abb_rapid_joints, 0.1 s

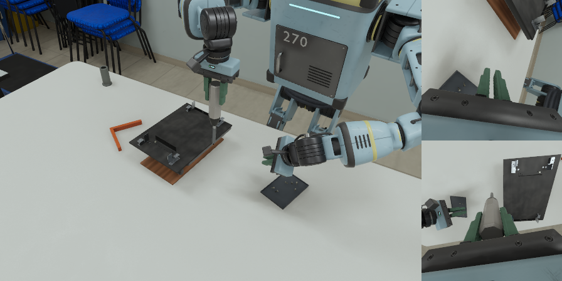R joints 108 14 -82 72 -88 100 48, 538 -62 344, -1 0 -100, 18 -98 0, 33. L joints 86 38 -98 88 -61 53 -28, 444 87 123, -21 -64 -74, -80 -32 50, 9. Torso joints 491. Base. Camera 1107 371 826, -59 -46 -67, -63 77 3
T_ROB_R: MoveAbsJ [108.0,14.2,-82.4,72.4,-88.5,99.5,48.0], vmax, fine, tool0;
T_ROB_R: g_MoveTo 33.4;
T_ROB_L: MoveAbsJ [85.9,38.1,-97.6,88.2,-60.8,53.0,-27.8], vmax, fine, tool0;
T_ROB_L: g_MoveTo 9.1;
Set_torso [491.3];
Set_base [0.0,0.0,0.0];

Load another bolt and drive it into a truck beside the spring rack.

T_ROB_R: MoveAbsJ [108.5,14.1,-82.8,64.3,-89.5,99.4,39.9], vmax, fine, tool0;
T_ROB_R: g_MoveTo 1.0;
T_ROB_L: MoveAbsJ [93.6,37.4,-107.8,92.5,-67.0,51.5,-0.6], vmax, fine, tool0;
T_ROB_L: g_MoveTo 9.6;
Set_base [0.0,-0.1,0.0];
